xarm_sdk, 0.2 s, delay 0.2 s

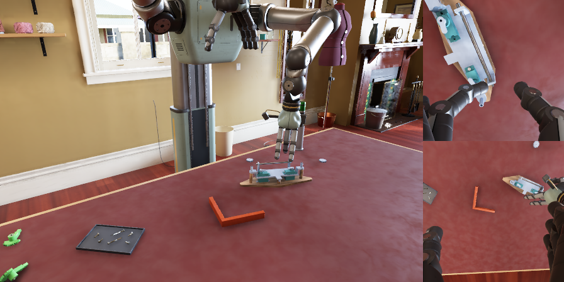R 453 -175 1241, 0 0 -100, 0 100 0, 126, tips 0 -75 145, 23 74 147, 0 74 147, -23 74 147. L 483 55 878, -6 1 -100, -63 78 4, 33, tips 0 36 149, 23 -92 137, 0 -14 146, -23 -90 140. Base. Camera 1123 -669 1256, -79 50 -35, 54 84 -2
right.set_servo_cartesian([453.1, -174.6, 1241.1, -179.9, -0.2, 179.9])
right.set_gripper_position(850)
right.move_thumb(0.0, -75.3, 145.1)
right.move_index(23.0, 73.7, 146.7)
right.move_middle(0.0, 73.7, 146.7)
right.move_ring(-23.0, 73.7, 146.7)
left.set_servo_cartesian([482.7, 55.0, 877.9, 177.5, -2.5, -140.9])
left.set_gripper_position(219)
left.move_thumb(0.0, 36.1, 148.7)
left.move_index(23.0, -92.2, 137.3)
left.move_middle(0.0, -14.2, 145.6)
left.move_ring(-23.0, -89.7, 139.6)
base.move(0.0, 0.0, 0.0)

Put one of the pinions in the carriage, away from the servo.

right.set_servo_cartesian([452.8, -174.5, 1240.2, -179.8, -0.2, 179.9])
right.move_index(23.0, 73.6, 146.7)
right.move_middle(0.0, 73.6, 146.8)
right.move_ring(-23.0, 73.6, 146.8)
left.set_servo_cartesian([481.7, 116.6, 877.6, 178.3, -2.1, -149.8])
left.set_gripper_position(265)
left.move_thumb(0.0, 32.3, 136.8)
left.move_index(23.0, -101.0, 130.4)
left.move_middle(0.0, -24.5, 132.0)
left.move_ring(-23.0, -101.4, 130.4)
